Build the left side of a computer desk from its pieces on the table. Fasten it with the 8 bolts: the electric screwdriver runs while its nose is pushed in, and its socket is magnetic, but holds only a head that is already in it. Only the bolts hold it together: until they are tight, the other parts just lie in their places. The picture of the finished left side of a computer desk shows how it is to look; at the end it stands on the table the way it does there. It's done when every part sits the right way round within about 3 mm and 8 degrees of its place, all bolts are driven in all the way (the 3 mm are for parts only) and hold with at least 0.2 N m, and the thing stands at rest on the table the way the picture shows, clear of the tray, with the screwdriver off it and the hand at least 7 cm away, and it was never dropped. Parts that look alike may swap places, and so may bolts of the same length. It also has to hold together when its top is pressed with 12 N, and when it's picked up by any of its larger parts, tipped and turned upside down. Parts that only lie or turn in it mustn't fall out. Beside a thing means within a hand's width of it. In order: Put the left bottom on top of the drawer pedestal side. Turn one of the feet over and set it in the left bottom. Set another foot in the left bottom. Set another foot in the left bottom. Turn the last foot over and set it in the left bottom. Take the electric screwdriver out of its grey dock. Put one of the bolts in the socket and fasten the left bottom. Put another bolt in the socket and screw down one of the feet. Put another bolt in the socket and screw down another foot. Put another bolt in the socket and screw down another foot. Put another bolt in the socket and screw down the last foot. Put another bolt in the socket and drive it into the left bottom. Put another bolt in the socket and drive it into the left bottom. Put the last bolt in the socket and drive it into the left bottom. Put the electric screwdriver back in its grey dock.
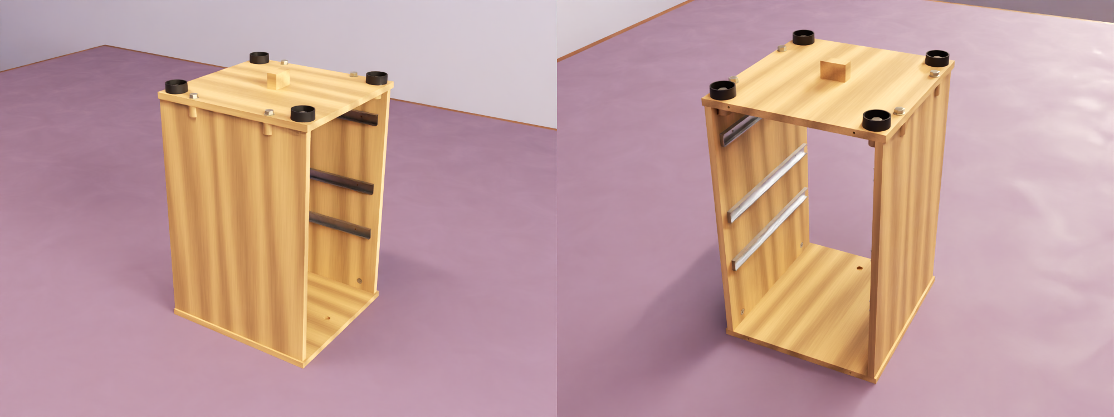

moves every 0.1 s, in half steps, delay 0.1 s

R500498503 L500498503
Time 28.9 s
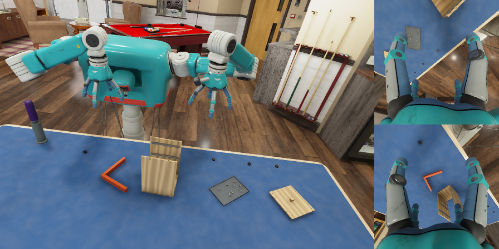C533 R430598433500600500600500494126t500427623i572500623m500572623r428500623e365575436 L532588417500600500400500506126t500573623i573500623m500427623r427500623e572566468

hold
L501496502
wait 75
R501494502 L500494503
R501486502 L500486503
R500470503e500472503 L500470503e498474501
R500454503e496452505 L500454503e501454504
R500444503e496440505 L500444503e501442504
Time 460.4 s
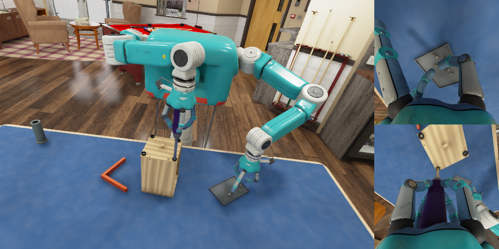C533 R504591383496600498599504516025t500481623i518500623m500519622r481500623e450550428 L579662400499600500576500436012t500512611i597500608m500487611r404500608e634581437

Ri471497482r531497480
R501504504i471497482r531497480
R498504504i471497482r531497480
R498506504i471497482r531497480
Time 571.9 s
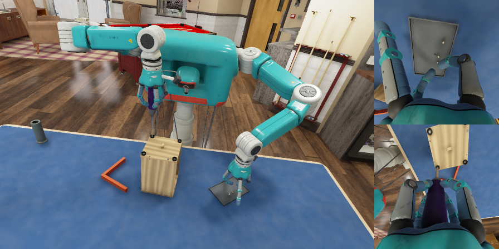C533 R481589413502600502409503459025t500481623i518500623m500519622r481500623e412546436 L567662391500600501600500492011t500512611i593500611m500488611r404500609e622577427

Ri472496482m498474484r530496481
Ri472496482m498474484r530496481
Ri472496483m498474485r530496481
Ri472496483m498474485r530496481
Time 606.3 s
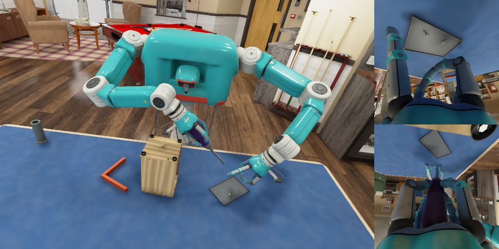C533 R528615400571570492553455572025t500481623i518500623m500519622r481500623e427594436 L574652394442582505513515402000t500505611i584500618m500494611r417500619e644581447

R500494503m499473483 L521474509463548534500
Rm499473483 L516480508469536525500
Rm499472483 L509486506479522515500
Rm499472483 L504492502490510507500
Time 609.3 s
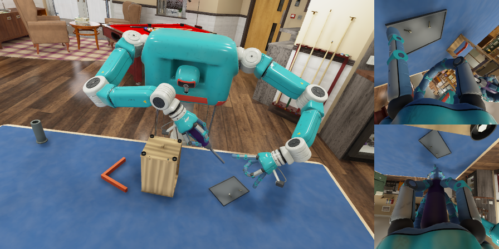C533 R528615400571570492553455572025t500481623i518500623m500519622r481500623e427594436 L573648396427568507479487403000t500505611i583500619m500494611r417500619e646586452

Rm499472483 L431498510r498500499
Rm499472483 L443490509
Rm499472483 L460490506
Rm499472483 L478490503
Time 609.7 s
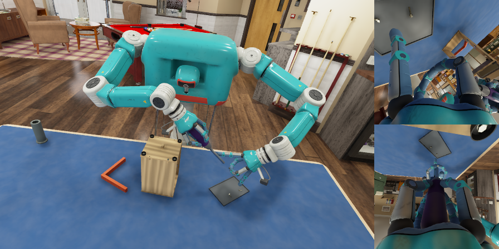C533 R528615400571570492553455572025t500481623i518500623m500519622r481500623e427594436 L558647397427568507479487403000t500505611i580500620m500495611r416500618e641588447

Rm499472482r531500480 L492494503
Rm499472482 L497494502
Rm499472483
Rm499472483
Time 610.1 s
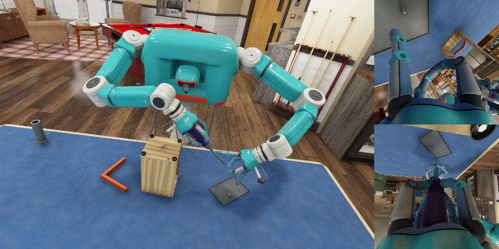C533 R528615400571570492553455572025t500481623i518500623m500519622r481500623e427594436 L557647397427568507479487403000t500505611i580500620m500495611r415500618e641588447

Rm499472483
Rm499472482
Rm499472482
Rm499472482
Rm499472483
Rm499472483
Rm499472482
Rm499472482
Rm499472482
Rm499472482
Rm499472482
Rm499472482
Rm499472482
Rm499472482
Rm499472482
Rm499472482
Ri471499482m499472482
Ri471499482m499472482
Ri471499482m499472482
Rm499472482
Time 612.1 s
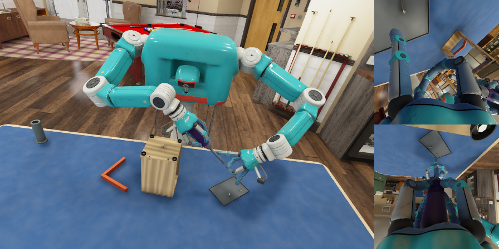C533 R528615400571570492553455572025t500481623i518500623m500519622r481500623e427594436 L557647397427568507479487403000t500505611i580500620m500495611r415500618e641588447

Ri471499482m499472482r531499480
Ri471499482m499472482r531499480
Ri471499482m499472482r531499480
Ri471499482m499472482r531499480
Ri471499482m499472482r531499480
Ri471499482m499472482r531499480
Ri471499482m499472482r531499480
Ri471499482m499472482r531499480
Ri471499482m499472482r531499480
Ri471499482m499472482r531499480
Ri471499482m499472482r531499480 L498490501
Ri471499482m499472482r531499480 L494480502
Ri471499482m499472482r531499480 L490476503
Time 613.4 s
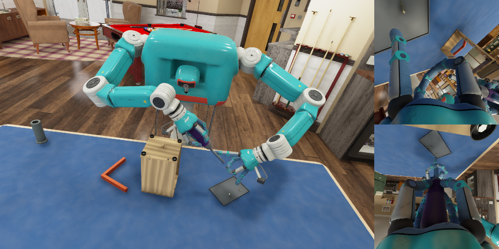C533 R528615400571570492553455572025t500481623i518500623m500519622r481500623e427594436 L557646397427568507479488403000t500505611i580500620m500495611r415500618e641587446

Ri471499482m499472482r531499480 L487478502
Ri471499482m499472482r531499480 L487482502
Ri471499482m499472482r531499480 L490484503
Ri471499482m499472482r531499480 L492488503
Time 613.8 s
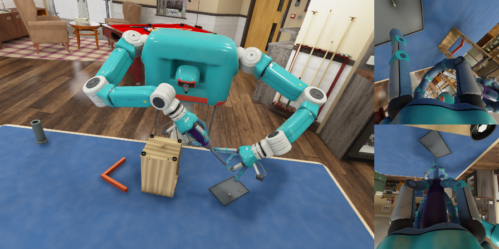C533 R528615400571570492553455572025t500481623i518500623m500519622r481500623e427594436 L554643397427568507479487403000t500505611i580500620m500495611r415500618e640586445

Ri471499482m499472482r531499480 L494490502
Ri471499482m499472482r531499480
Ri471499482m499472482r531499480
Ri471499482m499472482r531499480
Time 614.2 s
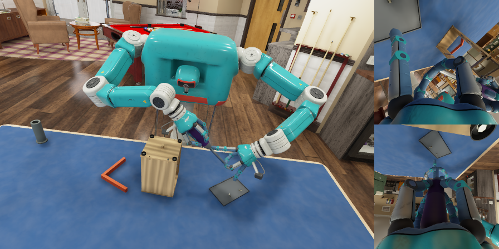C533 R527615400571570492553455572025t500480623i518500623m500519622r481500623e427594436 L553641397427568507479487403000t500505611i580500620m500494611r415500618e640586445

Ri471499482m499472482r531499480
Ri471499482m499472482r531499480
Ri471499482r531499480 Lt500496498
Ri471499482r531499480
Ri471499482r531499480
Ri471499482r531499480
Ri471499482r531499480
Ri471499482r531499480
Ri471499482r531499480
Ri471499482r531499480
Ri471499482r531499480
Ri471499482r531499480
R500496503497498500500i471499482r531499480
R501496504484484502500i471499482r531499480
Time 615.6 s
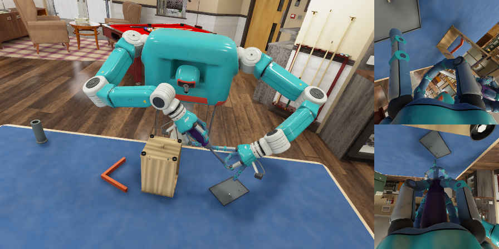C533 R527615400571570492552456573025t500481623i518500623m500519622r481500623e427594436 L553641397427568507479487403000t500505611i581500620m500494611r415500618e640586445

R501496504466468504500i471499482r531499480
R501496504458458503500i471499482r531499480
R500496503459460504500i471499482m499472482r531499480
R501494502472474502500i471499482m499472482r531499480
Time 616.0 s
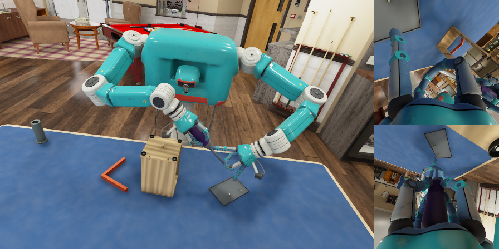C533 R527615400571570492531480593025t500481623i518500623m500519622r481500623e426592435 L553641398427568507479487403000t500505611i581500620m500494611r415500618e640586445

R503492500491492501500i471499482m499472482r531499480
R501494502520520498500i471499482m499472482r531499480
R500494500544542496500i471499482m499472482r531499480
R500496500555554495500i471499482m499472482r531499480
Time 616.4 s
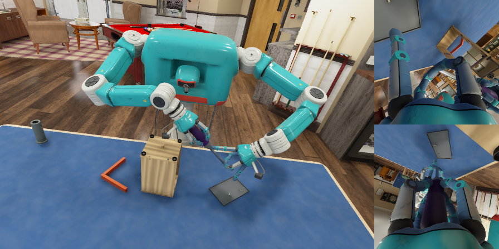C533 R528615400571570492541469586025t500481623i518500623m500519622r481500623e426593435 L553641397427568507479487403000t500505611i581500620m500494611r415500618e640586445

R500496500557558494500i471499482m499472482r531499480
R500496500557558494500i471499482r531499480
R498496501554554493500i471499482r531499480
R498496501537536496500i471499482r531499480
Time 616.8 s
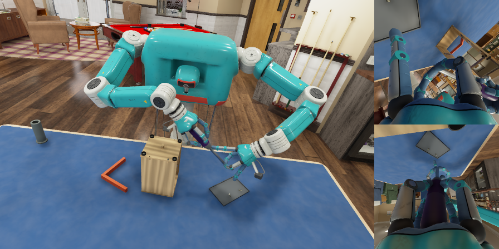C533 R528615400570571492567439543025t500480623i518500623m500519622r481500623e428595436 L553641397427568507479487403000t500505612i581500620m500494611r415500618e640586445

R500496503512512499500i471499482r531499480
R500496503477478502500i471499482r531499480
R501496504451452503500i471499482r531499480
R501496504440440506500i471499482r531499480 Lt500496496
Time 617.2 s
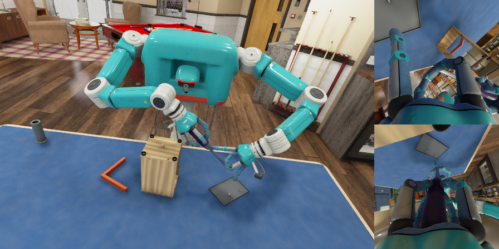C533 R528616400570571492564442550025t500480623i518500623m500519622r481500623e428595436 L553641397427568507479487403000t500505612i581500620m500495611r415500618e640586445

R501496502437438508500i471499482r531499480
R501494502437440505500i471499482r531499480
R501494502442444504500i471499482r531499480 Lt500496497
R500496503463464504500i471499482r531499480
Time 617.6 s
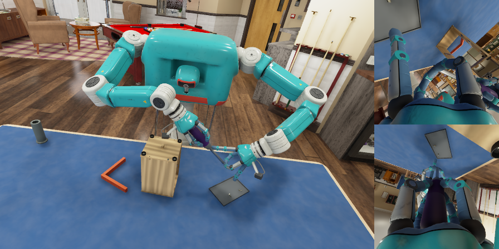C533 R528615400571570491528483594025t500481623i518500623m500519622r481500623e426592435 L553641397427568507479488403000t500505611i581500620m500495611r415500618e640586445

R501496502488488501500i471499482r531499480
R501496502520522498500i471499482r531499480
R500494503550550494500i471499482r531499480
R500494503564562494500i471499482r531499480
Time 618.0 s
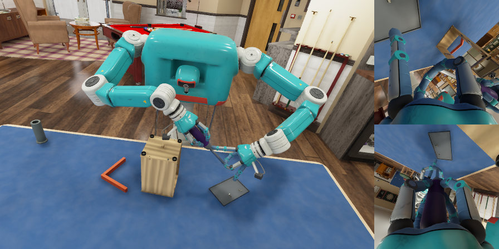C533 R528615400571570491534477591025t500481623i518500623m500519622r481500623e426592435 L553641397427568507479488403000t500505611i581500620m500495611r415500618e640586445

R501496502567564494500i471499482r531499480
R501496502566566493500i471499482r531499480 Lm500505497
R501496502563564492500i471499482r531499480
R500494503541542496500i471499483m499473483r531499480
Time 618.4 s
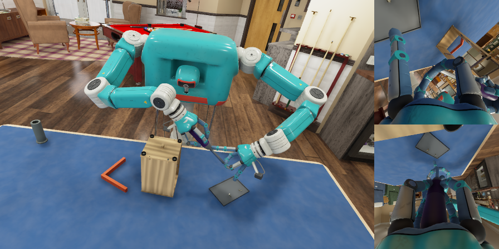C533 R528616400570571492568437538025t500480623i518500623m500519622r481500623e428596436 L553641397427568507479487403000t500504610i581500620m500496610r415500618e640586445

R501494502514514500500i471499483m499473483r531499480
R501496502481482501500i471499482r531499480
R501496502456458504500i471499482m499472482r531499480
R500496503449450504500i471499482m499472482r531499480
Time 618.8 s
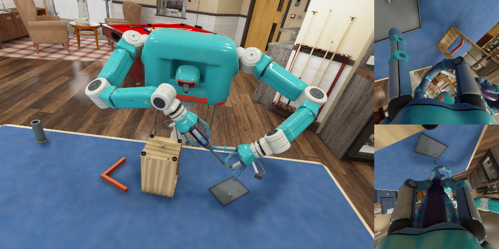C533 R528616400570571492565441548025t500480623i518500623m500519622r481500623e428595436 L553641397427568507479487403000t500504610i581500620m500496610r415500618e640586445

R502496503456456504500t500519490i471498482r531499480
R501496502472474502500i471498482r531499480
R500496503488490501500i471498482r531499480
R500496503i471498482r531499480
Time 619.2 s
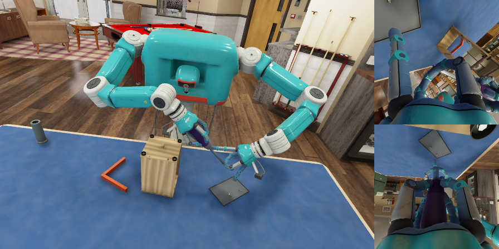C533 R528615400570571492553456573025t500480623i518500623m500519622r481500623e427594436 L553641397427568507479487403000t500504610i581500620m500496610r415500618e640586445

Ri471498482r531498480
Ri471498482r531498480e508516504
Ri471498482r531498480
Ri471498482r531498480
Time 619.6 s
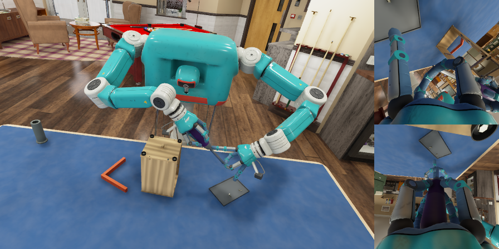C533 R528616400570571492553456572025t500480623i518500623m500519622r481500623e428595436 L553641397427568507479487403000t500504610i582500620m500496610r415500618e640586445

Ri471498482r531498480
Ri471498482r531498480
Ri471498482r531498480 Li504500497m500504498r499500499
Ri471498482r531498480 Lt500498499i505500497m500503498r498500499
Ri471498482m499473483r531498480 Li506500496r497500498
Ri471498482m499473483r531498480 L501496502i506500496r499500499
